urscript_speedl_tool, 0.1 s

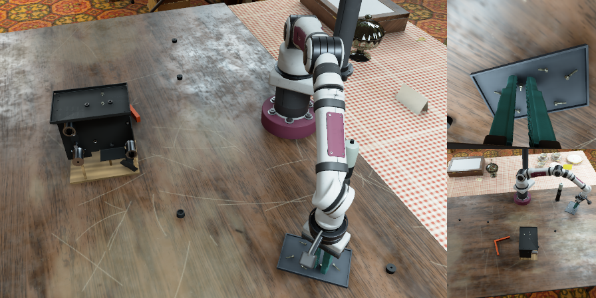R 210 779 521, 8 99 11, -78 0 63, 12. Camera 795, 1 66 75, 100 -1 0

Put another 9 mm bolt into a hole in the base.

speedl(in_tool([0.000, 0.000, 0.000, 0.00, 0.00, 0.00]), a=5)
rq_move(255)
